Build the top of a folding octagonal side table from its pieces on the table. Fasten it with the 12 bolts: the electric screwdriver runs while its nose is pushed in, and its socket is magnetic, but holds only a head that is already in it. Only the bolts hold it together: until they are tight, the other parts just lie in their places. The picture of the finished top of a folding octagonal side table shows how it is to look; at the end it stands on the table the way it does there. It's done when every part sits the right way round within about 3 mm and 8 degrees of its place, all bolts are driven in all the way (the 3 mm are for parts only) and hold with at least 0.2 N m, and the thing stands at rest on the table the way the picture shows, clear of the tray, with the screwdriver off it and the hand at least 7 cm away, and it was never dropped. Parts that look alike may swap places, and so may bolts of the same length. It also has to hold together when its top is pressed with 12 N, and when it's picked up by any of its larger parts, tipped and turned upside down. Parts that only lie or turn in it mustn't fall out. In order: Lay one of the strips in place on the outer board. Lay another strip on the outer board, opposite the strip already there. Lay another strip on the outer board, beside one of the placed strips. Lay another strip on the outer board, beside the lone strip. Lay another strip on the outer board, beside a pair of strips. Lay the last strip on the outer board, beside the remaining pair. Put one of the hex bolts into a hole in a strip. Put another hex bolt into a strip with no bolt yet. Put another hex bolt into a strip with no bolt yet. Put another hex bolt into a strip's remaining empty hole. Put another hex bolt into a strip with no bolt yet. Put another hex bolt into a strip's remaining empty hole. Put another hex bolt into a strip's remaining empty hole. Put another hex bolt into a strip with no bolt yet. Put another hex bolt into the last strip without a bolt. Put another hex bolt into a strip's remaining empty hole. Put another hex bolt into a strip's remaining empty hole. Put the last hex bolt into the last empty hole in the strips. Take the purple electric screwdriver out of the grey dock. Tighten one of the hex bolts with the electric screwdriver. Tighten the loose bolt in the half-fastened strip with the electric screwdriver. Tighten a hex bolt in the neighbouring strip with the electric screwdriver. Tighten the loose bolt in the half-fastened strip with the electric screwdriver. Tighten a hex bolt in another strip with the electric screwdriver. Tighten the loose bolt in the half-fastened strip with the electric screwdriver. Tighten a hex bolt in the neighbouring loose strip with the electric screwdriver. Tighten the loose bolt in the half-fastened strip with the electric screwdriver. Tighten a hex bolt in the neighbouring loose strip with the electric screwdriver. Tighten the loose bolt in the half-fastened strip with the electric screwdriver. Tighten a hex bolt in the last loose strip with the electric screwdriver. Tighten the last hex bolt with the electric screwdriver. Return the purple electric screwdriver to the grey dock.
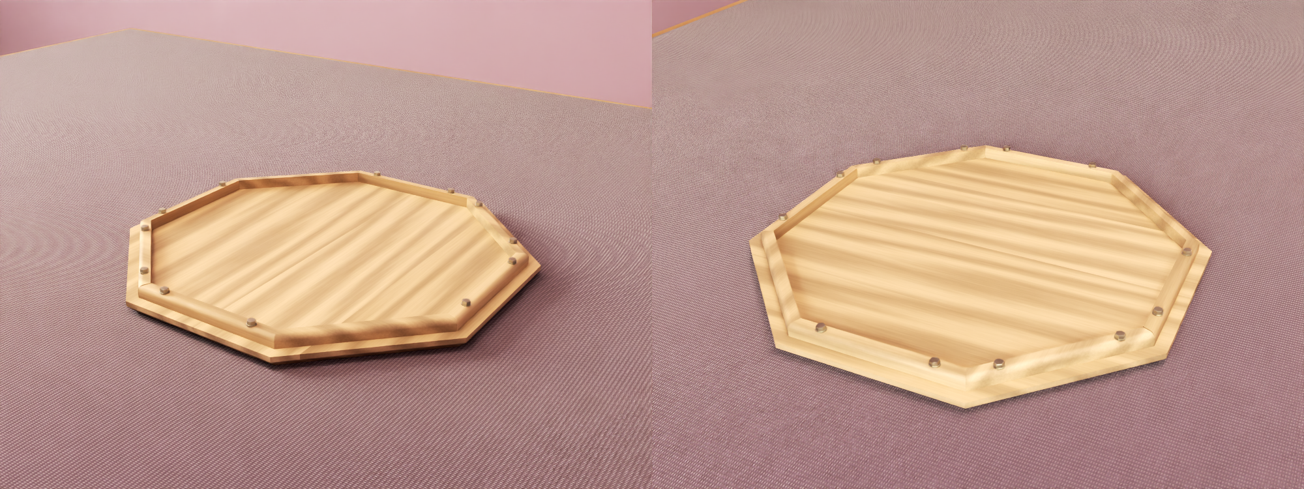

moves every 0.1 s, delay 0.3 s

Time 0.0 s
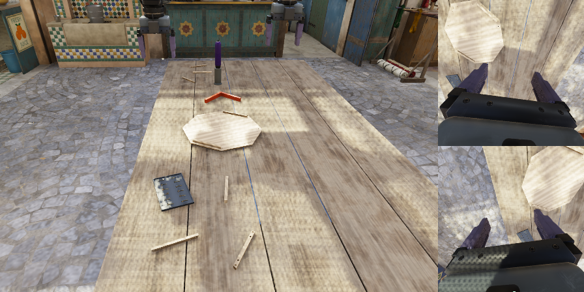C532 R448570510500600500600500506094e464520599 L560557518501600500600499502094e583519603

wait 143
R500501501500500500460
R499504507500500502460
R498508515499499503460
R496513526498498505500
R496518535498497508500
R494522542498496509460
R493523546498495508460
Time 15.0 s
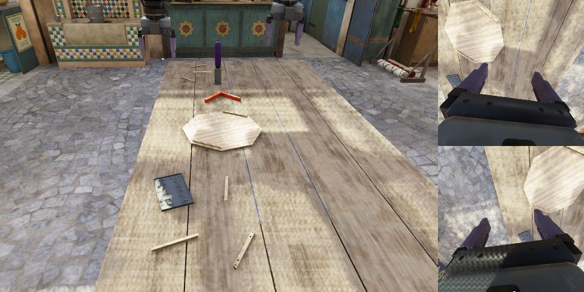C532 R448571513498600500600502507094e463521603 L560557517501600500600499502094e583519603

R493523546498494507469
R493524545498494506500
R492523545499494506500
R492522546499493506500
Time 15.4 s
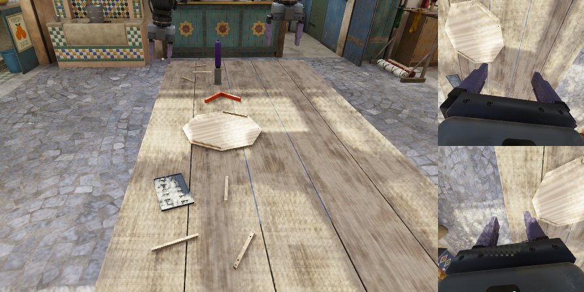C532 R445580531485599496598515512054e456523624 L560557518500600500600500502094e583519603

R492521545499493505500
R493521545499493503500
R494521544499492502500
R496522545500491502500
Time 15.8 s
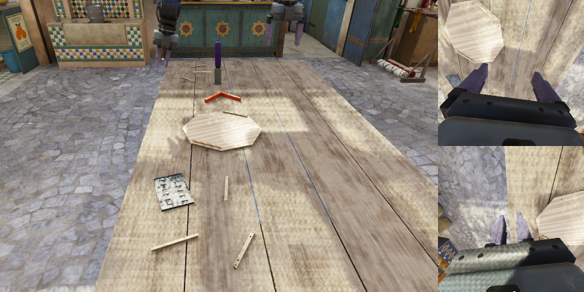C532 R441591551476597492594525521023e445518645 L560557517500600500600500502094e583519603

R495523546500492502500
R495523545500492501500
R495522544501491499500
R496523544502492499500
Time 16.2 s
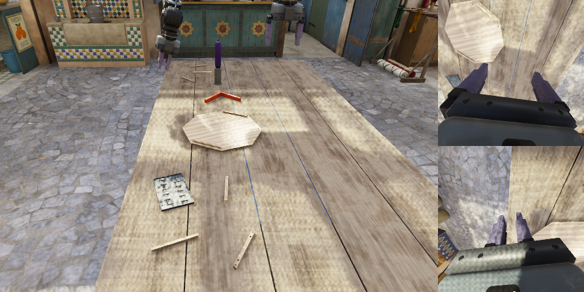C532 R439600571473595487590530533023e434509659 L560557518500600500600500502094e583519603

R497524545502492498500
R498524545502491497500
R496523546503492497500
R496523546504492496500
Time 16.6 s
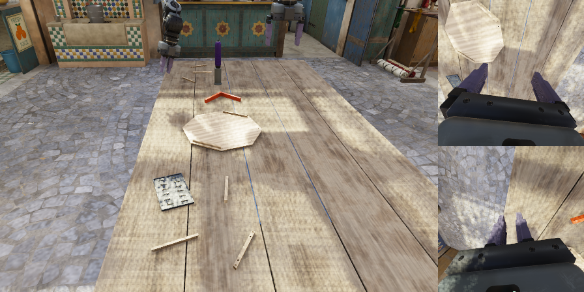C532 R437610591475596485585529544023e428500667 L560557518500600500600500502094e583519603

R497523546504492495500
R498522547504493494500
R497521548505493494500
R496522547506493494500
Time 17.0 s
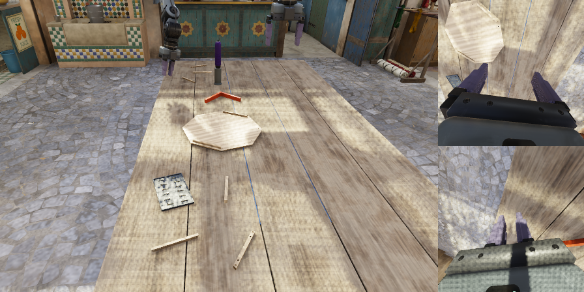C532 R435621612481597487580523556023e426495672 L560557518501600500600499502094e583519603

R497521545506494493500
R499519540506496493500
R499514530505497495500
R500508518503498497500
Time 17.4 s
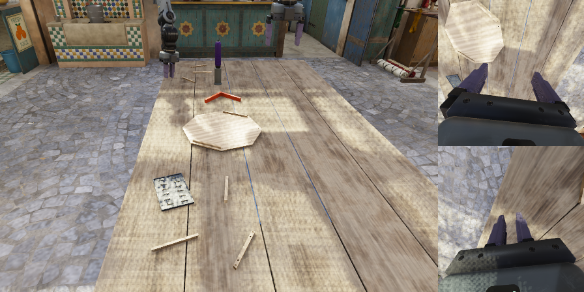C532 R434631633492599493574511566023e425493673 L560557518500600500600500502094e583519603

R500504509502499499500
R500502504
hold
hold
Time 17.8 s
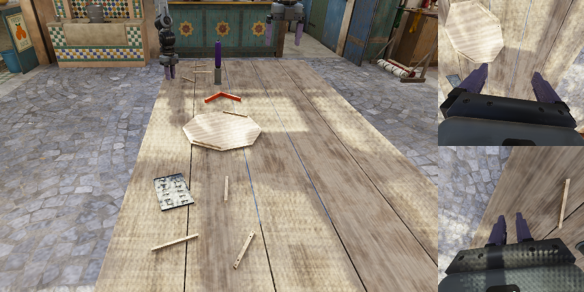C532 R434638647500600499571501570023e425494672 L560557517501600500600499502094e583519603

R499500500
hold
hold
hold
hold
